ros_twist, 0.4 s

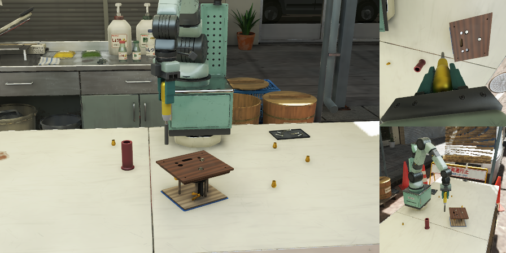R 379 -144 289, 0 -1 -100, 91 42 0, 35. Camera 1838 -210 707, -94 9 -33, 9 100 1

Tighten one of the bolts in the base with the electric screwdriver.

twist: {linear: {x: 0.131, y: 0.157, z: -0.012}, angular: {x: -0.01, y: 0.01, z: 0.28}}
gripper: {position: 0.025}
